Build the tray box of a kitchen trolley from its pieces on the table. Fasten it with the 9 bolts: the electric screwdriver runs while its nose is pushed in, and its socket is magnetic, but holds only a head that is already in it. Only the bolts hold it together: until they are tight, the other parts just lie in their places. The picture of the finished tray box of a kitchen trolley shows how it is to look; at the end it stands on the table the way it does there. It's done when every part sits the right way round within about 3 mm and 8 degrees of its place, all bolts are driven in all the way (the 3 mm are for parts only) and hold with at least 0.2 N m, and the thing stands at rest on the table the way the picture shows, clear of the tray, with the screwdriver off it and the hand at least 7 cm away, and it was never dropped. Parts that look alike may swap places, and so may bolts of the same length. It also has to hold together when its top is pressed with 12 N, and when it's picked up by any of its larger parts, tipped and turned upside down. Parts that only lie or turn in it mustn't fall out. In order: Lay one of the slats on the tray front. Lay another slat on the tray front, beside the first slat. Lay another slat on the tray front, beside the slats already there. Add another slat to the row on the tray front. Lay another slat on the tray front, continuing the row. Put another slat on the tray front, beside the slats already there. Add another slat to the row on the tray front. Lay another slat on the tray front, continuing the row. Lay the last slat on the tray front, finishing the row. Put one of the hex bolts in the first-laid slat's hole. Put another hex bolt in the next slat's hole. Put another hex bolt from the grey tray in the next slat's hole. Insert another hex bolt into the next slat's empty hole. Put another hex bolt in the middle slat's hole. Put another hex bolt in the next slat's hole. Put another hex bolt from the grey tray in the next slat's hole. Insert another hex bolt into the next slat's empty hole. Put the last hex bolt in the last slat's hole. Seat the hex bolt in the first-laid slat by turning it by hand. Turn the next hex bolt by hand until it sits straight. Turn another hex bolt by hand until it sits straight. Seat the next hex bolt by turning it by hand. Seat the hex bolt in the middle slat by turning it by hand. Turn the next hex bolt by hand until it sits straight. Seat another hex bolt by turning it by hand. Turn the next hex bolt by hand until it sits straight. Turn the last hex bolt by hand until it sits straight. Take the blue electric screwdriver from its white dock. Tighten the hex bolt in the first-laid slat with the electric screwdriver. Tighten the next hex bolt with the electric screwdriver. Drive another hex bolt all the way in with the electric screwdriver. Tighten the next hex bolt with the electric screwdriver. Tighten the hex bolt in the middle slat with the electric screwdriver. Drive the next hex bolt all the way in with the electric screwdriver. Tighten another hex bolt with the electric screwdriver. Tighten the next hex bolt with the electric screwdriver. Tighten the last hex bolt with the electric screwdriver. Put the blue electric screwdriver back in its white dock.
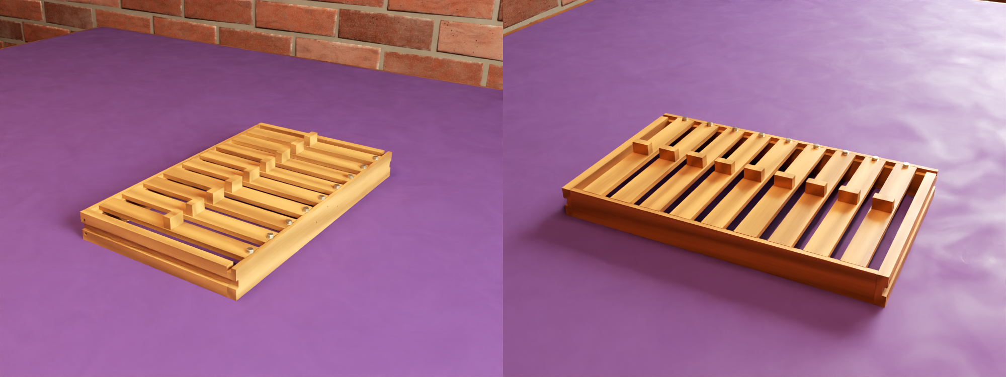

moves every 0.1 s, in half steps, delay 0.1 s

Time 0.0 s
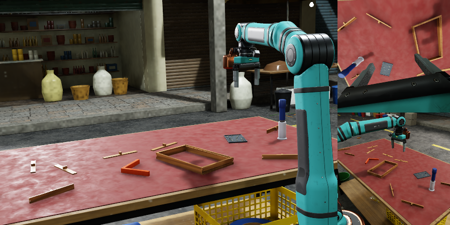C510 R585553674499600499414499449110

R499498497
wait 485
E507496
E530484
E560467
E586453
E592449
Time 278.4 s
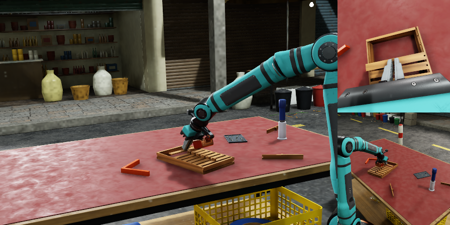C510 R512619666462582543577503563006

R502472501
R498478506500502500500
R497496510
R497514507
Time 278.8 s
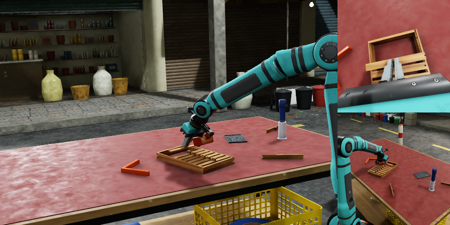C510 R512615666462582543578503563006

R500520503
R501514498
hold
hold
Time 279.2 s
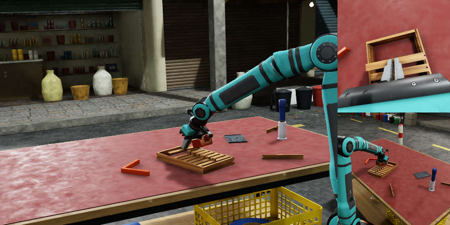C510 R511619667462582544578503563006

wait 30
R503500500
R503502500497502500500
R502506501
R502506501
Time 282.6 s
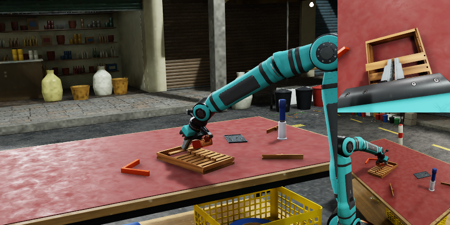C510 R512619667462582543578503562006

R503506500
R506502502
R506502502503500500500
R504502501504500498500
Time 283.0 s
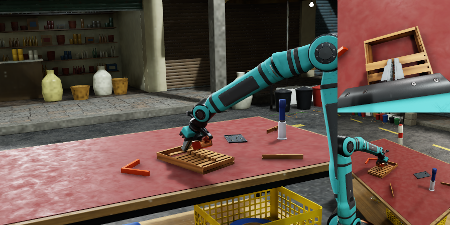C510 R512621668462582543578504562006

R501504498504500495500
R501504498
R501502498502500497500
hold
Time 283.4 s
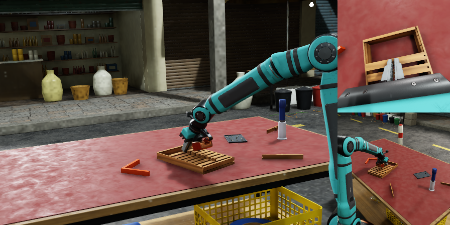C510 R512622668464582544579501562006

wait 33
R502498501
hold
hold
hold
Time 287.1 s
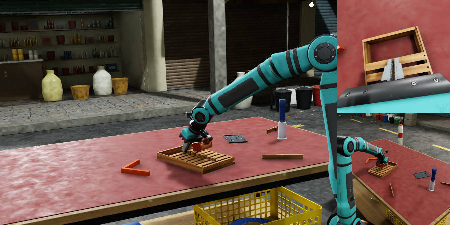C510 R512622668465582545579500562006

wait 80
R502498501500500500514
hold
hold
R501496498
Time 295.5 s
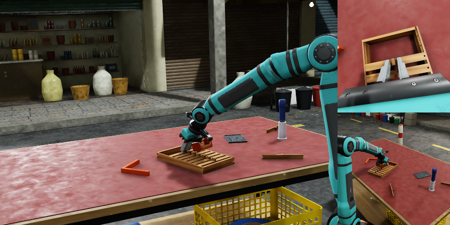C510 R512622668465582545579500562020

R503488500
R503476502498502499500
R513466516494508495500
R526462535486520492500
R541466562477534487503
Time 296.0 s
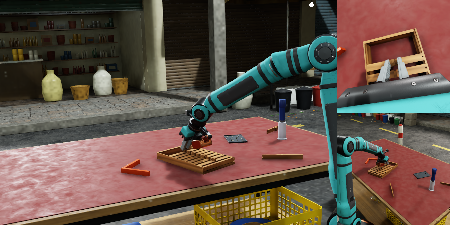C510 R512619669466583545579500561020

R554472583468546482500
R564478597462552481500
R570480603459556483500
R573482603460558487500
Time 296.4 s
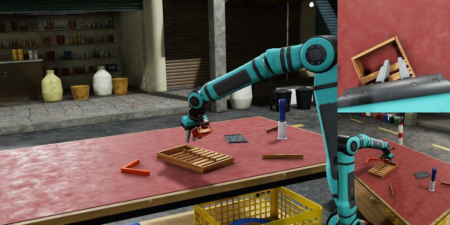C510 R521614682484592535592501540023

R576484601463560492500
R582488597466560496500
R586490595472560498500
R590492590478562501500
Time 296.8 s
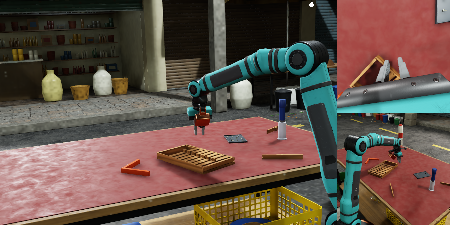C510 R533611700499599515600501504023

R592494586484562503500
R595498583488562504500
R598498579492562502500
R599500577496562501500
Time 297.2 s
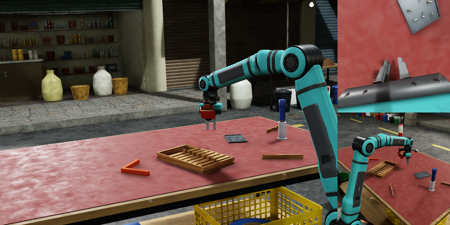C510 R550610716500600502594501467023

R600500572500562500500
R601500572500562500500
R601502573502562499500
R601504573500562500500
